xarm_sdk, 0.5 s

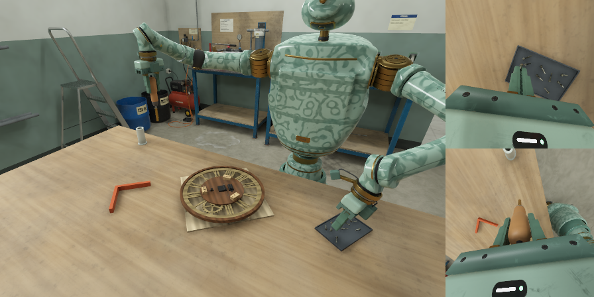R 388 -611 318, 0 -1 -100, -99 15 0, 35. L 510 198 46, 11 -29 -95, -91 35 -21, 2. Base. Camera 1099 160 578, -75 -45 -49, -51 86 -1
right.set_servo_cartesian([387.5, -610.8, 318.3, -180.0, -0.6, -98.4])
right.set_gripper_position(267)
left.set_servo_cartesian([510.3, 197.7, 45.6, -167.4, -13.0, -114.1])
left.set_gripper_position(14)
base.move(0.0, 0.0, 0.0)

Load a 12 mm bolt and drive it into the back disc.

right.set_servo_cartesian([411.4, -493.9, 313.4, -180.1, 0.0, -98.4])
right.set_gripper_position(188)
left.set_servo_cartesian([514.8, 142.7, 71.4, -157.1, -41.7, -102.2])
left.set_gripper_position(4)
base.move(0.0, 0.1, 0.0)
